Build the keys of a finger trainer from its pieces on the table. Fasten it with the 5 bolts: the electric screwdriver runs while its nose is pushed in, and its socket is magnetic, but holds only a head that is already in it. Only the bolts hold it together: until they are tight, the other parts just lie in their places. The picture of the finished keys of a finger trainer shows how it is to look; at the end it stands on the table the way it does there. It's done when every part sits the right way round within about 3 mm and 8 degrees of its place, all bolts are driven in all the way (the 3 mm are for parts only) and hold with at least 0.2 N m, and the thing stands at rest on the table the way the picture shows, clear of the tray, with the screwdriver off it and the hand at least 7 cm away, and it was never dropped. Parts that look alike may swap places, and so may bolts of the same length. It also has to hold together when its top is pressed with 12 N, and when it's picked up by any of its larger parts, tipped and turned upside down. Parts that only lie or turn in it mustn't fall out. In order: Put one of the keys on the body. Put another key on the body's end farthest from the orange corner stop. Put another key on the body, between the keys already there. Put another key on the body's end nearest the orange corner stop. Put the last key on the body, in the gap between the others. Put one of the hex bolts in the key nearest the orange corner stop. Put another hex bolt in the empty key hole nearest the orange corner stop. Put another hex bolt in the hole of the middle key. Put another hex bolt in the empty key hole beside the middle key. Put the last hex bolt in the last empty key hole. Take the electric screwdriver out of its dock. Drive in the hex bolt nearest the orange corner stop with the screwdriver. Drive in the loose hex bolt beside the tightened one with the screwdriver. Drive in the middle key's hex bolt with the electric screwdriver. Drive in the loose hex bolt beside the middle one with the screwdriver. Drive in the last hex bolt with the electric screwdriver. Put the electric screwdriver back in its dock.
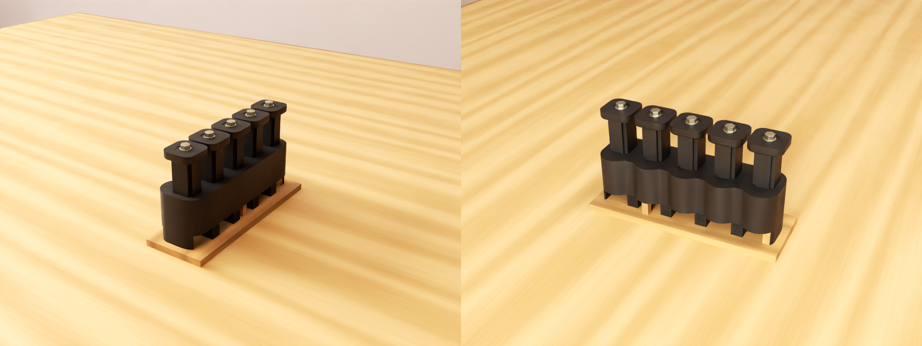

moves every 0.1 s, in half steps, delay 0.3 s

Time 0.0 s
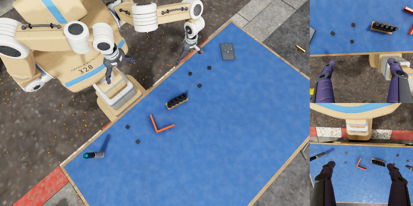C574 R454668333499600502574500568126t500426646i500574647e387601330 L537709378501600499427499432126t500575646i500426647e485624368

R496498500 L496496501
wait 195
B499499493
B498496481
L495496498 B496493467
B494490455
B493488444
B492487434
B491486430
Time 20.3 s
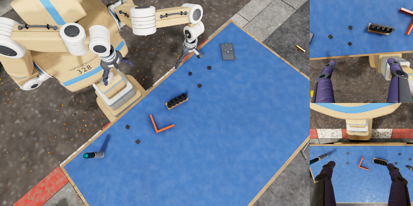C574 R450669330499600502577500564126t500426646i500574647e382601330 L535710370500600498423499436126t500575646i500426647e482624363

B490485427
B491485428
B491486432
B492487440
B494489450
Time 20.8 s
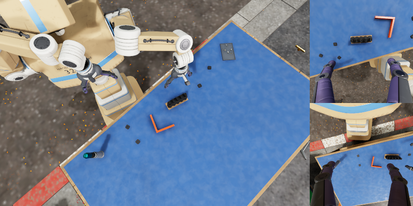C574 R428668318500600502590499543126t500426646i500574647e362601334 L521709336500600499410500457126t500575646i500426647e468624342

B495492461
B497495475
B499498489
hold
hold
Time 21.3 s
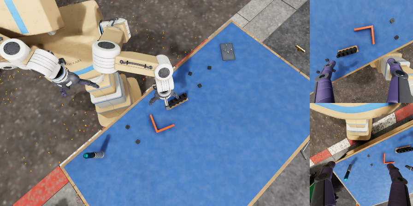C574 R408668312500600502597499523126t500426646i500574647e347601341 L502709310500600499403500476126t500575646i500426647e452624327

hold
hold
hold
hold
hold
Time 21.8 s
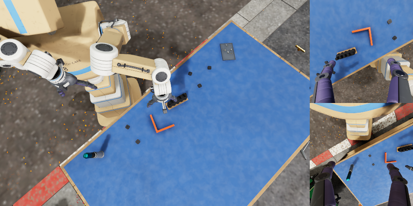C574 R406669311500600502598500521126t500426646i500574647e346601342 L500710308500600499402499478126t500575646i500426647e450624325

hold
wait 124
L500496500502500499500t500495500i500505500
L510494498507502495500t500492503i500512504
L521492494513504490500t500484505i500525506
L539488489524506480500t500475504i500539504
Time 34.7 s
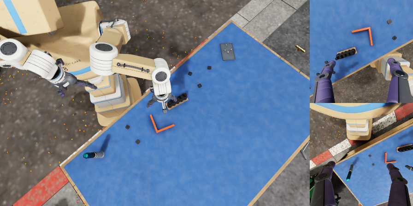C574 R406668311500600502598500521126t500426646i500574647e346601342 L500709308500600498402499478126t500575646i500426647e450624326

L554486483534510471500t500477502i500535501
L565486480544512463500t500482500i500528498
L571488483547514456500t500489498i500515496
L567490489548518453500t500512495i500475495
L560490493547520451500t500514496i500475497
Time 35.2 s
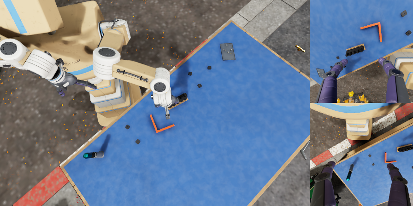C574 R406668311500600502598500521126t500426646i500574647e346601342 L507708306511599513402513483080t500553651i500456652e452629323

L552492495545522452500t500510497
L545496493545524452500t500499499i500497498
L539502491545526450500t500492500i500510499
L532506489540526454500t500484499i500524497
L517504493523518471500t500477497i500534493
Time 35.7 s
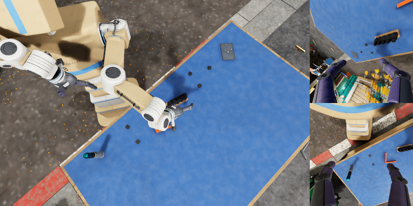C574 R406668311500600502598500521126t500426646i500574647e346601342 L527706303551573546415552511083t500553647i500454648e452648315

L504498499t500502499i500493500e512534502
L499494503501502497500e530512501
Lt500513501e535506501
L503500501511506489500t500501500i500496499
L513508495525518471500t500492499i500509498
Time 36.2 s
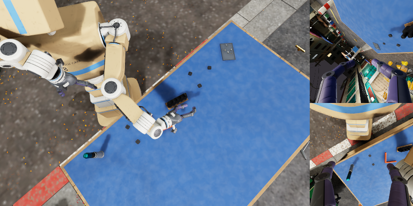C574 R406668311500600502598500521126t500426646i500574647e346601342 L536706300579535551441568544040t500534645i500477643e447669314

L517512489534528456500t500485498i500521496e488610524
L513510489539532452500t500478496i500531492
L504510490540532450500t500482495i500525492
L496508489538534448500t500484494i500521491
L486508482536536449500t500514499i500485496
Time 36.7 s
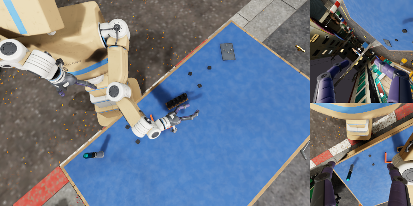C574 R406668311500600502598499521126t500426646i500574647e346601342 L539707299589512545460569560057t500538645i500465645e449684316

L474510474535540454500t500511496i500483493
L460514464534544456500t500504491i500486495
L444518456533548459500
L432522454531548464500
L425526452529546471500t500498498
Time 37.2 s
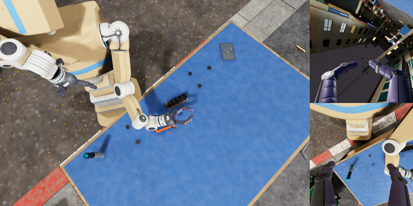C574 R406668311500600502598500521126t500426646i500574647e346601342 L539709294592465515506553584026t500527640i500484636e448714333

L421530452526546474500t500500499
L420532454523546478500
L416534456522546480500
L415534459523544482500
L417534458524542484500
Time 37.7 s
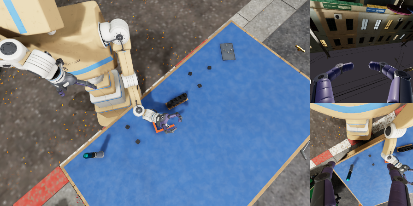C574 R406668311500600502598500521126t500426646i500574647e346601342 L522716280573441465554519582033t500525630i500475631e451730354

L421536454523544487500
L425538448525544492500
L432542443527540498500
L431544439526540500500
L433542440527540504500
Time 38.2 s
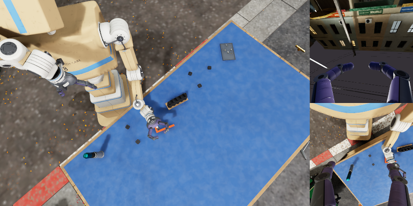C574 R406668311500600502598499521126t500426646i500574647e346601342 L500727267543444429583494555033t500525630i500475631e458734366

L430538444528540506500
L427534445529538508500
L421532447532538509500
L421532454535538506500
L422536460539538502500
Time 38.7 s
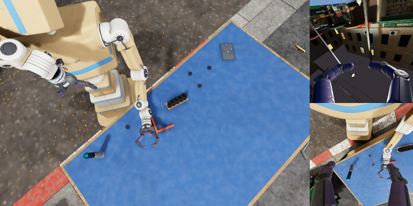C574 R406668311500600502598500521126t500426646i500574647e346601342 L481740251513463408597486519033t500525630i500475631e465732364

L423540468543538500500
L428542481549536498500
L438542495555536491500
L452536510557534486500
L471530524555528480500
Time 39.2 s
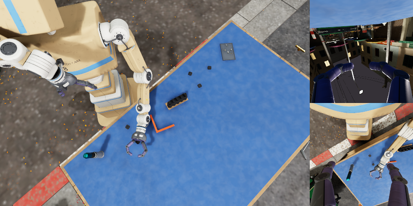C574 R406668311500600502598500521126t500426646i500574647e346601342 L459753239481494402598492482033t500525630i500475631e472727357

L485526532549524478500
L495524530540518482500
L502524521527512487500
L503526512516508491500
L498528507
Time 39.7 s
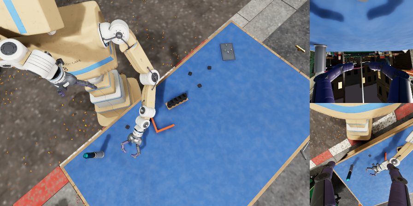C574 R406668311500600502598500521126t500426646i500574647e346601342 L447767242458546422588500452033t500525630i500475631e483718350

L496526501
L496520500
L498512501
L499504503
hold
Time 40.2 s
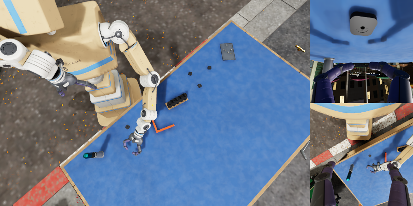C574 R406668311500600502598500521126t500426646i500574647e346601342 L447776246456558431585501447033t500525630i500475631e482715346

L496498501
hold
hold
hold
hold
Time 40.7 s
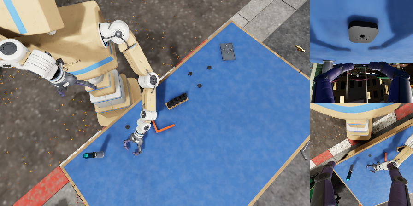C574 R406668311500600502598500521126t500426646i500574647e346601342 L447779245456558431585501447033t500525630i500475631e481715345

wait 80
L499494503500504494500
L500490504499506486500
L500488506498512473500
L504488509498518462500
L504484511498524451500
L505484513499530442500
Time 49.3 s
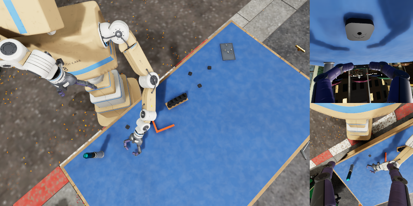C574 R406668311500600502598500521126t500426646i500574647e346601342 L447778246459561432583494444033t500525630i500475631e482715345

L509488516501534442500e510476481
L512492519502536441500
L511494523506536444500
L511494523508538445500
L512498525512540448500
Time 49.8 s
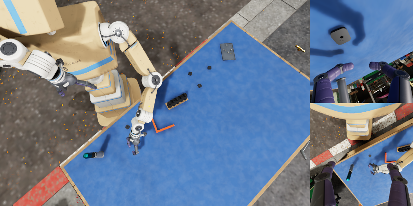C574 R406669311500600502598500521126t500426646i500574647e346601342 L450775249476576440553459426033t500525630i500475631e486710342

L512500525513542447500
L513502523516544448500
L513504521519546451500
L510504520523546454500
L507506519525544455500
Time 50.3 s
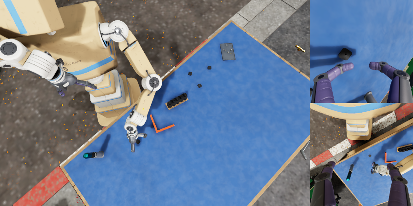C574 R406668311500600502598500521126t500426646i500574647e346601342 L455776255497588452498452412033t500525630i500475631e486702336

L507510517525542460500
L503514514525540464500
L502516510520534470500
L500514506517524478500
L498512505510514487500
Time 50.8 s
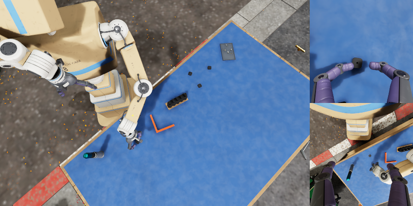C574 R406668311500600502598500521126t500426646i500574647e346601342 L458778259516593467450479416033t500525630i500475631e475695325

L497508503504506494500
L500504504501502497500
hold
hold
hold
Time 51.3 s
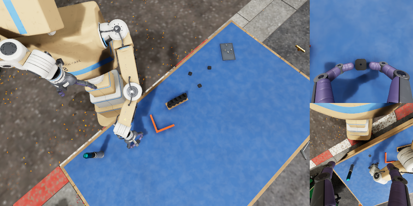C574 R406668311500600502598500521126t500426646i500574647e346602342 L459783261526593475432500426033t500525630i500475631e463694321

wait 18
L499500503
L499504503t500495500i500505500
hold
Li500505500
Lt500498500i500505500
Lt500498500i500505500
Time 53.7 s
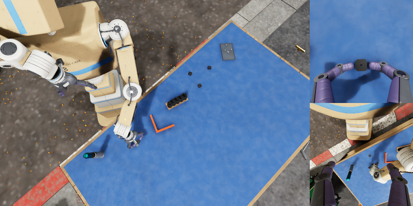C574 R406668311500600502598500521126t500426646i500574647e346601342 L459784261526593475432500427032t500524630i500476631e463694321

Lt500501500i500500499
Lt500501499i500503498
Lt500499498i500505497
hold
Lt500497499i500505499
hold
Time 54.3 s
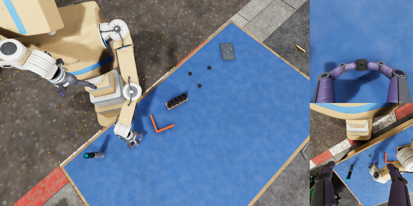C574 R406668311500600502598500521126t500426646i500574647e346602342 L459784261526593475432500427023t500521630i500481631e463694321

Li500505499
hold
Li500505498
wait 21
L499496503
L499494503
L500486504499496503500
L500476506497488503500t500496499i500506498
L504466509495474509500
L507460512491460514500
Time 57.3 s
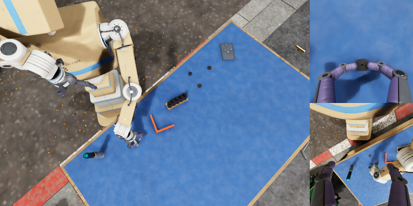C574 R406668311500600502598500521126t500426646i500574647e346602342 L459784261526593475432500427021t500521629i500483630e463694321

L516456517488446518500
L520456524487436520500
L525460531487430522500
L529464534488428524500
L532466537488428524500e552486522
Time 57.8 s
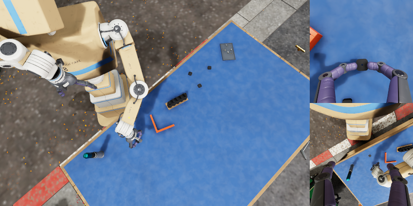C574 R406668311500600502598499521126t500426646i500574647e346601342 L461775263524594476457488410021t500521630i500483630e472692323

L533468541487428522500e558468520
L537468545490426523500e561460523
L539472549493426524500e561458529
L543472554493426524500e562452536
L544474556493426524500e561450540
